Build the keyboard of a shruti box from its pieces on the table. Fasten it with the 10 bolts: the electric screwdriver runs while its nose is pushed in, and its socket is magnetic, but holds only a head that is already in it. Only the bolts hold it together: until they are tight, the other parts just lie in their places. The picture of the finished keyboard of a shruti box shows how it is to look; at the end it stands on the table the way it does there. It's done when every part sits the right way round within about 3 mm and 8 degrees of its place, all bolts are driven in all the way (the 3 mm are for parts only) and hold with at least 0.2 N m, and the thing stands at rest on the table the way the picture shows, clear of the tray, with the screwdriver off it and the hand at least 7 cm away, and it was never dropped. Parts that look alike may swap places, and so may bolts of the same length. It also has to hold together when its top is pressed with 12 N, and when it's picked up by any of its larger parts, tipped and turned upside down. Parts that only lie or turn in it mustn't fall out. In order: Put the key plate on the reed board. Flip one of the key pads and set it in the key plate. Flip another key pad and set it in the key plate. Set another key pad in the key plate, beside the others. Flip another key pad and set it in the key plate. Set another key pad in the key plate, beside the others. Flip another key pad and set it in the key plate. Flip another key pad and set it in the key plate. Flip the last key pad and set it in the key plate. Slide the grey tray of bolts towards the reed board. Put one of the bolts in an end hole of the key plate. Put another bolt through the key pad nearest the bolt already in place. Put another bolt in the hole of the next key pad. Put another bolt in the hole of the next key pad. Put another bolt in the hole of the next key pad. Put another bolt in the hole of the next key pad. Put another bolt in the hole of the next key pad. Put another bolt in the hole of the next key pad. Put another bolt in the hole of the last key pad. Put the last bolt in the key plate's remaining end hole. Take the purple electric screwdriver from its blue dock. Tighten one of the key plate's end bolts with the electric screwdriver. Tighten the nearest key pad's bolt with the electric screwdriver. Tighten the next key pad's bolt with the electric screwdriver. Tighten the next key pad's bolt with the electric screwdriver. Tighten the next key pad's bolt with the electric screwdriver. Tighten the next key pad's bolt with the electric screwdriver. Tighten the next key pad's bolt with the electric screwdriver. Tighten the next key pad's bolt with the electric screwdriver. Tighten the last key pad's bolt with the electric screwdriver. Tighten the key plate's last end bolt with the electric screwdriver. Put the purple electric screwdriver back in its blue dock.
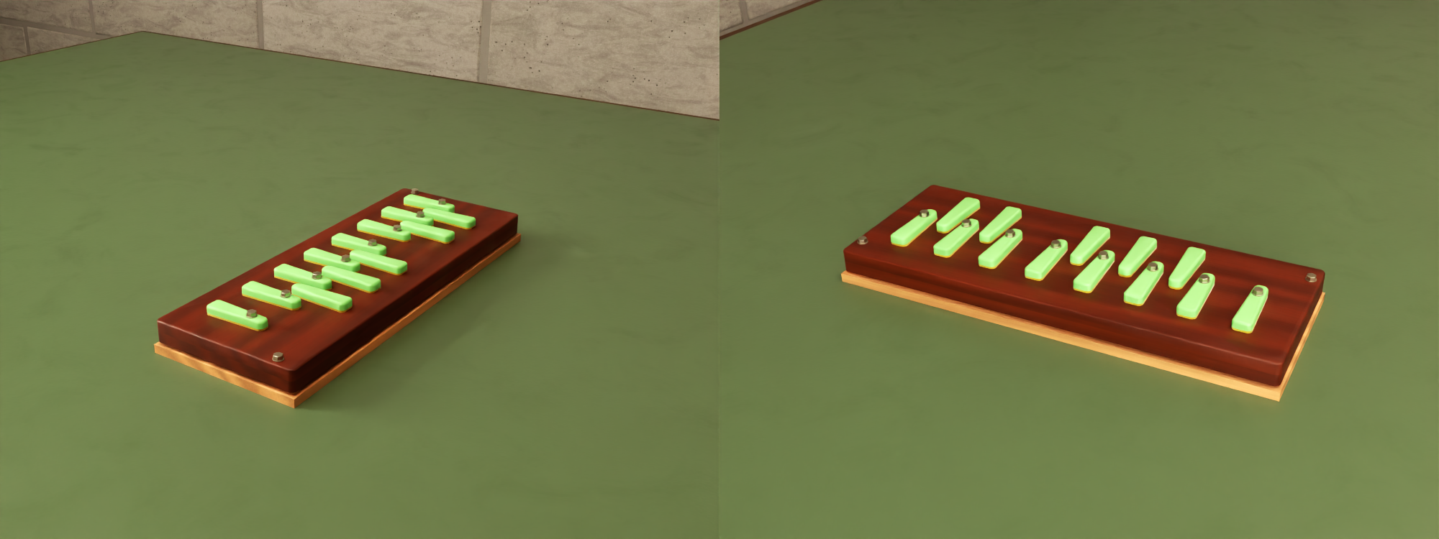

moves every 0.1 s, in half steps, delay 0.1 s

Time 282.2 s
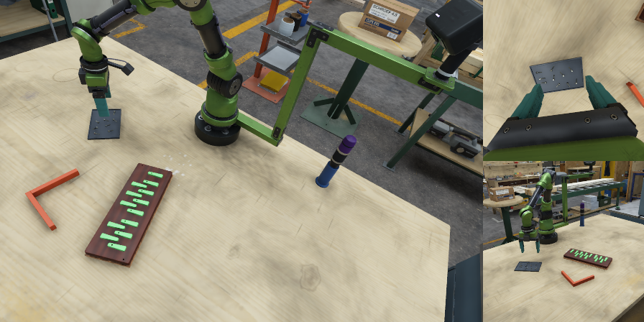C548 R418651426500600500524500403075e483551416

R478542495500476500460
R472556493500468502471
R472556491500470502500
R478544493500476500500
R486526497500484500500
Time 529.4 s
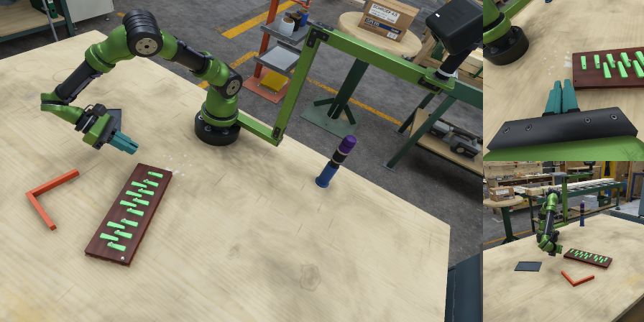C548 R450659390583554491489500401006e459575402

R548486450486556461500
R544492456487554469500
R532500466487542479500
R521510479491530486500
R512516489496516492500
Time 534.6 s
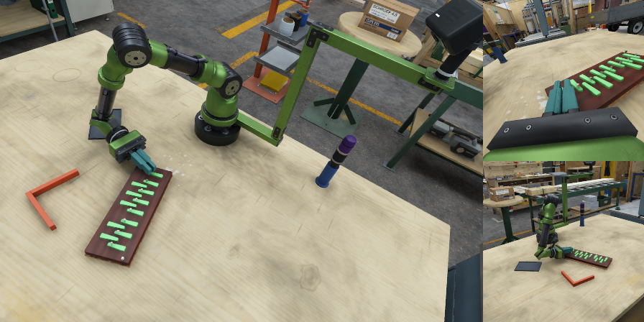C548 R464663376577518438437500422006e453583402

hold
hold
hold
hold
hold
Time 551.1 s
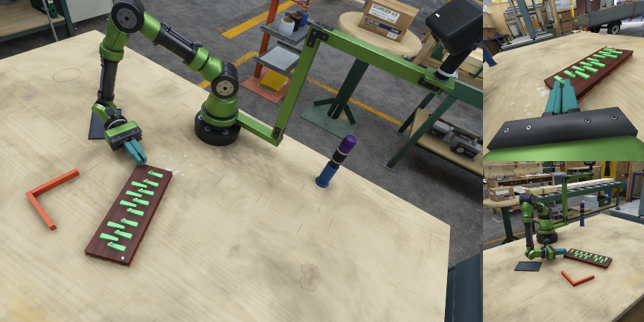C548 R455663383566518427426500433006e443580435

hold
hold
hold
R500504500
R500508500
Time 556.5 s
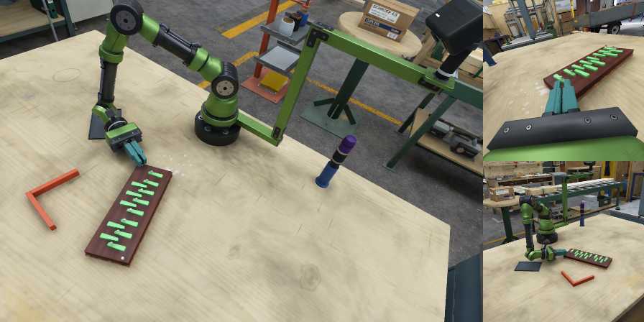C548 R455664383566517427426500433006e442582435

hold
hold
hold
hold
hold
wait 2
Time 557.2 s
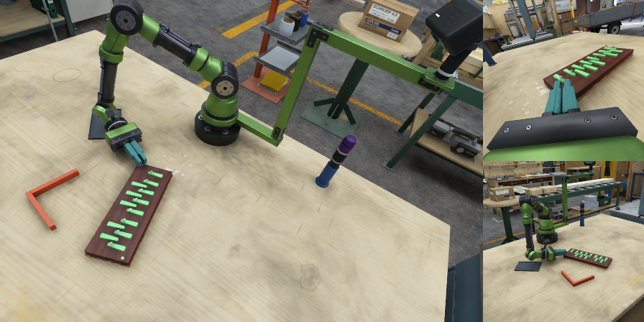C548 R455664383566517427426500433006e442582435

hold
hold
hold
hold
hold
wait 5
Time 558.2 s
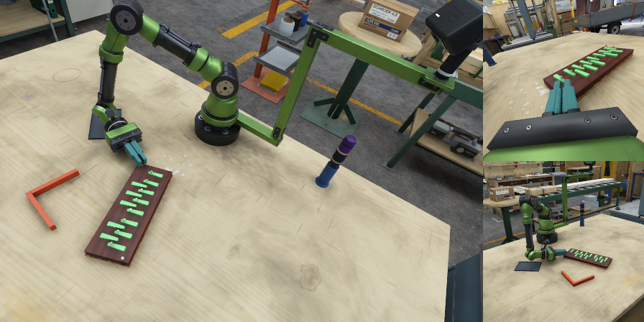C548 R455664383566517427426500433006e442582435

hold
hold
hold
hold
hold
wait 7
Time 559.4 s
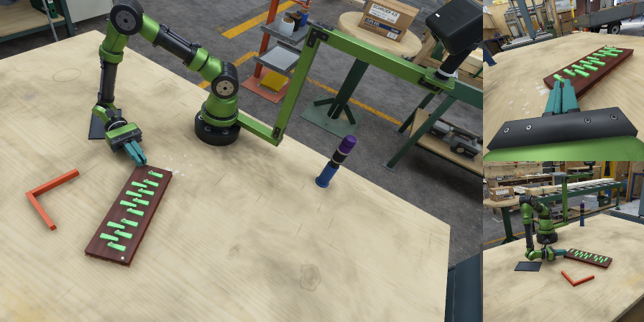C548 R455664383566517427426500433006e442582435

hold
hold
hold
hold
hold
hold
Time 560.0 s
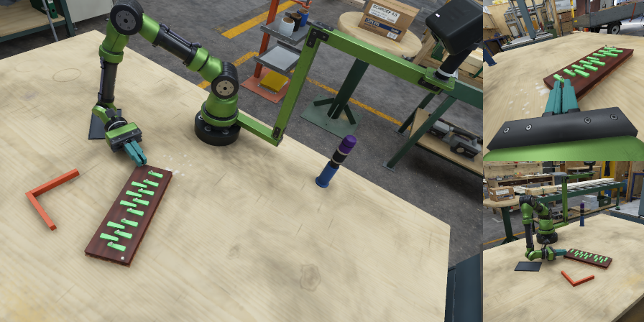C548 R455664383566517427426500433006e442582435

hold
hold
hold
hold
hold
hold
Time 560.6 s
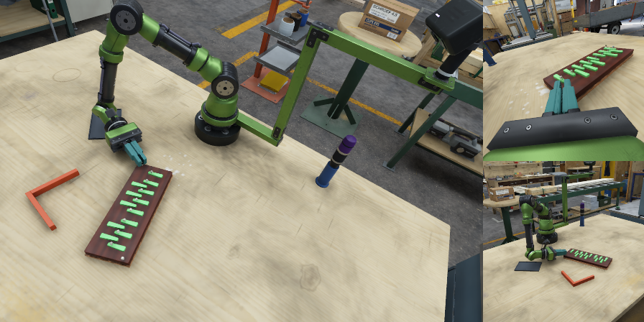C548 R455664383566517427426500433006e442582435

hold
hold
hold
hold
hold
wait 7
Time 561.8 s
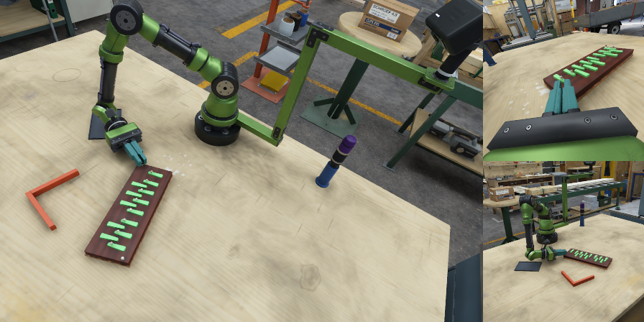C548 R455664383566517427426500433006e442582435

hold
hold
hold
hold
hold
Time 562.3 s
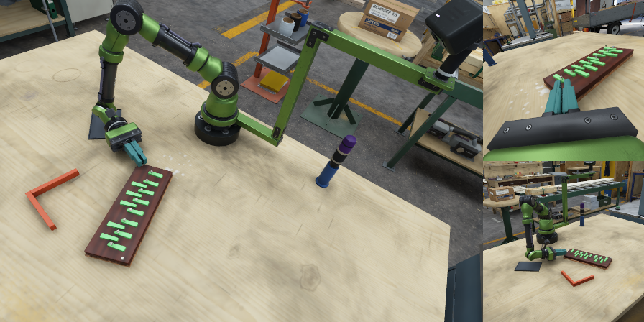C548 R455664383566517427426500433006e442582435

hold
hold
hold
hold
hold
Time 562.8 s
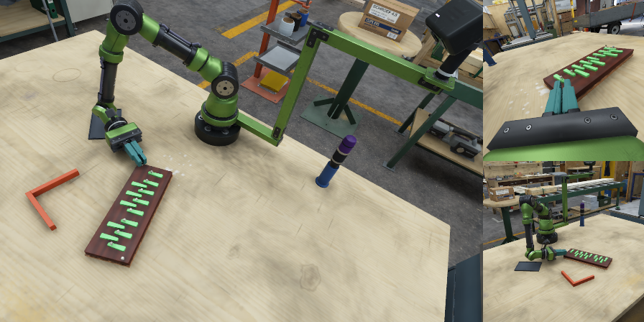C548 R455664383566517427426500433006e442582435

hold
hold
hold
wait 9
R502504500500500502514
R502504500500500502507
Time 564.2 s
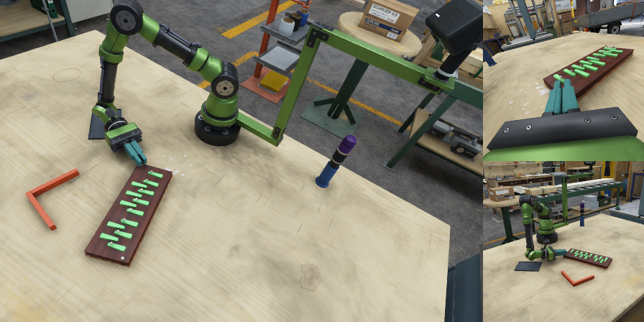C548 R455664383566517427426500433006e442582435

hold
R500502500
hold
hold
hold
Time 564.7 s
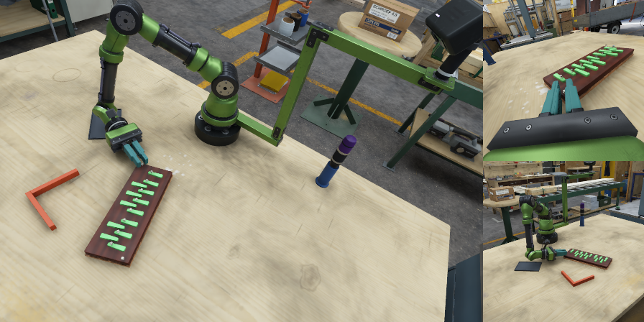C548 R456665383566518427426500433013e442582435

hold
R502496500
R504486496500498500500
R510476490502496500540
R525466475502488500540
R538460460502480502540
R552462448502474504540
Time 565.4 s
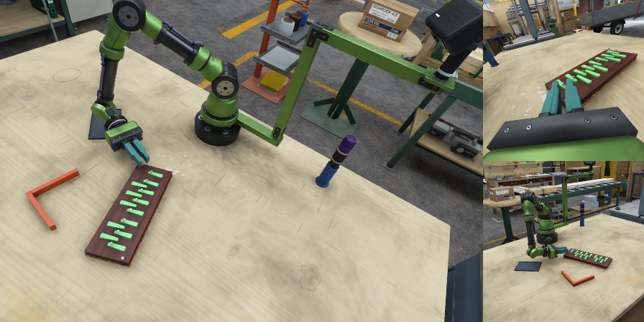C548 R459659379570519432430500428027e447575431

R561466439502472504538
R573474439502472504500
R583482442502472504500
R590492448502474504500
R592496454502476504500
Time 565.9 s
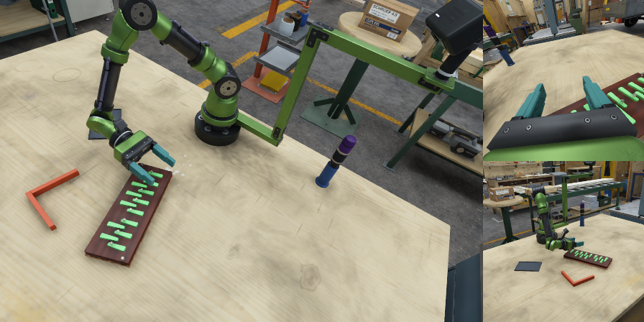C548 R477652365584523451450500414072e454570419

R596498460502476502500
R601500467502478504500
R601498477500478504500
R600496487500478504500
R602492497500478504500
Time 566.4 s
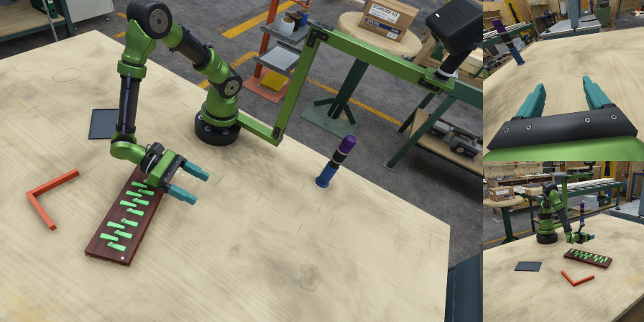C548 R504651355592527472470500404072e463568406

R602488503500478504500
R601486509500478504500
R599486517502478504500
R597488526500478504500
R598488534500476504500
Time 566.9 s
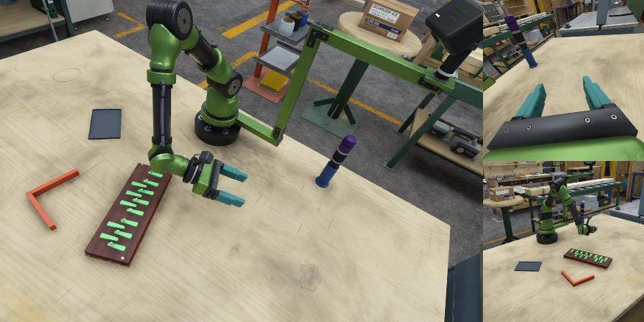C548 R532648356595530492492500400072e476563399

R598486540500474504500
R596484546500472504500
R593482554498470504500
R589480558498468504500
R583478558498466506500
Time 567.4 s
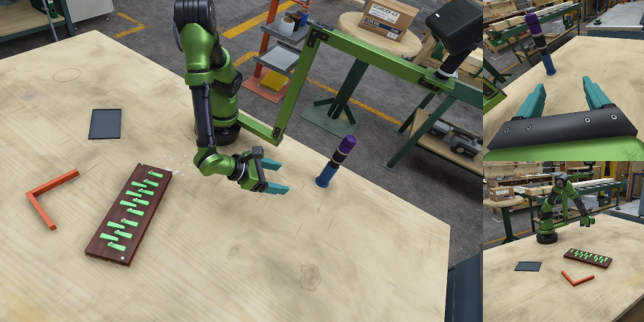C548 R561644370592535519521499402072e492558397

R580476552498464506500
R582478538498466504500
R581482522498468504500
R569486511498474504500
R552490504498482502500
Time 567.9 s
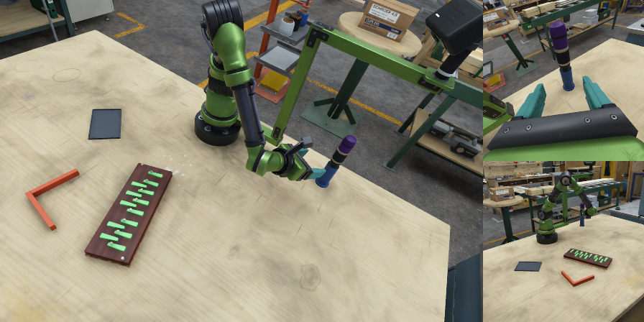C548 R584638380579540546551500414072e505558393

R530494499
R512498497500498500500
R504500498
hold
R500500500500500500500
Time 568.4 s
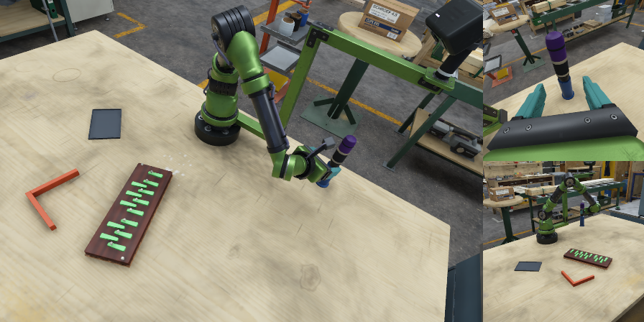C548 R590637380576541551556500417072e507560391

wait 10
R506502506
R515506511
R525508519
R529508525
R533510524
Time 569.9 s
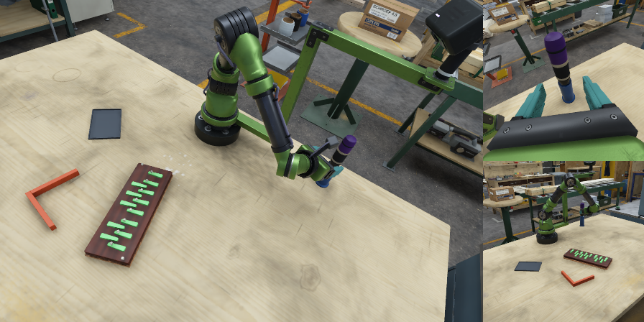C548 R594638383576541551556500417072e509560391

R533510523
R529506521
R525500517
R523498513
R521500513
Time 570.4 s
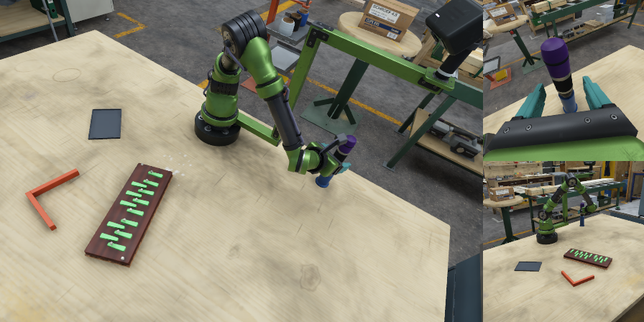C548 R602640389576541551556500417072e513561390

R517500511
R512500509
hold
R502500502
R500500500500500500460
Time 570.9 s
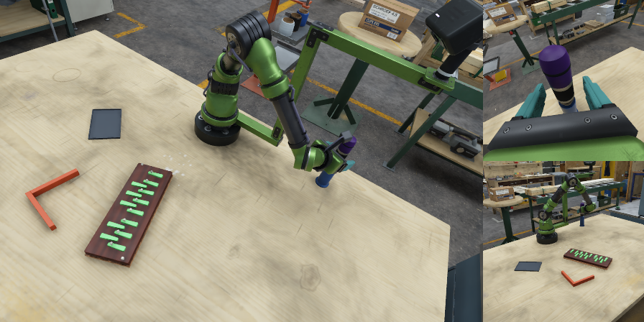C548 R605640391576541551556500417072e515561390

R500500500500500500460
R500500500500500500460
R500500500500500500460
R500500500500500500460
R500500500500500500463
hold
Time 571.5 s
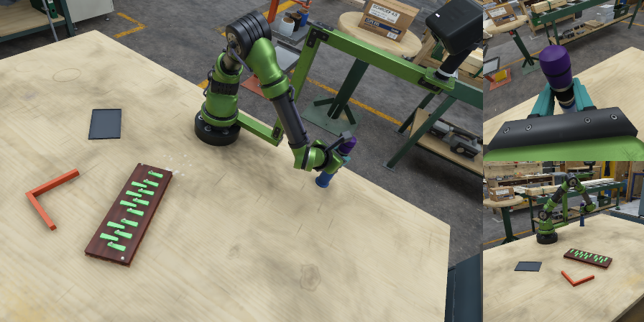C548 R605640392576541551556500417037e515561390

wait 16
R500498500
R500492500
R500480500
R500466498
R500454498
R500448498
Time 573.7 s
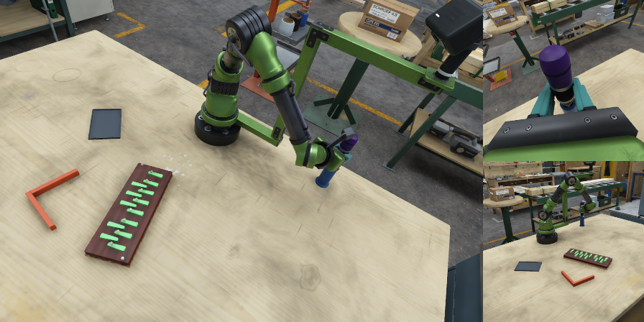C548 R605636391576541551556500417037e515558393

R498450500
R498450502
R500448500
R500448498
R500450496
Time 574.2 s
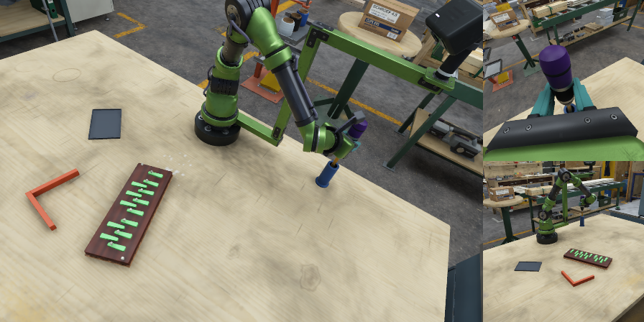C548 R605621391576541551556500417037e513551404

R488458493500504500500
R469468483500508500500
R449484470500514498500
R430498457500518498500
R418504450502522500500
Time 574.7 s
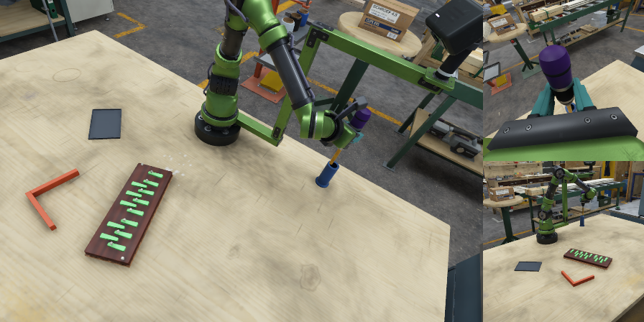C548 R596613386580541544549499413037e509547413

R412506448502524500500
R410510448500524500500
R408510448500522500500
R408510448500522500500
R409512446500524500500
